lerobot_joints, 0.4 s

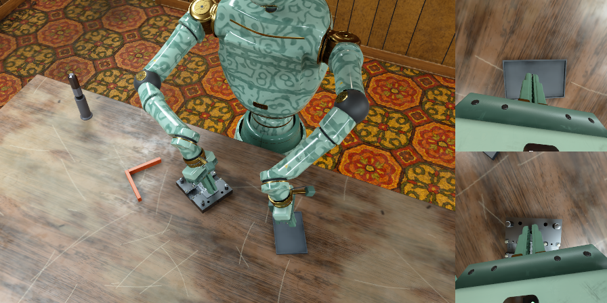R joints 79 21 -77 84 100 -81 2, 562 -9 53, 8 41 -91, 98 -20 -1, 6. L joints 117 22 -140 79 128 -79 173, 569 271 43, -6 32 -95, 98 22 1, 2. Torso joints 240. Base. Camera 1304 407 1279, -57 -27 -77, -41 91 -2
{"right_j1.pos": 79.2, "right_j2.pos": 21.5, "right_j3.pos": -77.1, "right_j4.pos": 83.6, "right_j5.pos": 100.3, "right_j6.pos": -80.6, "right_j7.pos": 2.5, "right_grip.pos": 6, "left_j1.pos": 116.8, "left_j2.pos": 21.6, "left_j3.pos": -140.0, "left_j4.pos": 79.1, "left_j5.pos": 127.5, "left_j6.pos": -79.4, "left_j7.pos": 172.9, "left_grip.pos": 2, "t1.pos": 239.6, "forward.pos": 0.0, "left.pos": 0.0, "turn_left.pos": 0.0}

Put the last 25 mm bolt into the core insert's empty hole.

{"right_j1.pos": 78.4, "right_j2.pos": 21.2, "right_j3.pos": -77.2, "right_j4.pos": 82.7, "right_j5.pos": 99.5, "right_j6.pos": -79.9, "right_j7.pos": 1.5, "right_grip.pos": 0, "left_j1.pos": 117.6, "left_j2.pos": 40.2, "left_j3.pos": -129.1, "left_j4.pos": 94.9, "left_j5.pos": 123.6, "left_j6.pos": -61.0, "left_j7.pos": 163.0, "left_grip.pos": 0, "t1.pos": 239.5, "forward.pos": -0.1, "left.pos": -0.2, "turn_left.pos": 0.0}
